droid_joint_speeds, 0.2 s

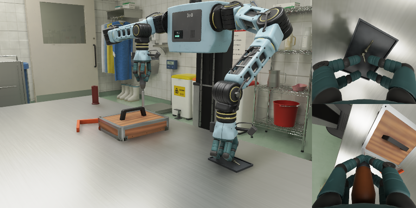R joints 73 37 -85 129 -105 94 -115, 327 -73 204, 1 0 -100, 90 43 1, 0, tips 20 -3 129, 19 6 130, -19 5 130, -19 -5 129. L joints 70 68 -112 77 92 -49 -149, 415 475 1, -1 1 -100, 93 36 -1, 12, tips 19 14 109, 19 -14 109, -19 -13 109, -19 14 110. Torso joints 747. Base. Camera 1092 961 366, -62 -76 -22, -77 63 -1

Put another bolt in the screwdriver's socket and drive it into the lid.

[0.00, 0.00, 0.00, 0.00, 0.00, 0.00, 0.00, 1.00, 0.000, 0.000, 0.000, 0.000, 0.000, 0.000, 0.000, 0.000, 0.000, 0.000, 0.000, 0.000, -0.06, -0.05, 0.01, -0.08, 0.03, 0.04, -0.03, 0.89, 0.000, 0.000, 0.000, 0.000, 0.000, 0.000, 0.000, 0.000, 0.000, 0.000, 0.000, 0.000, 0.000, 0.000, 0.000, 0.00]
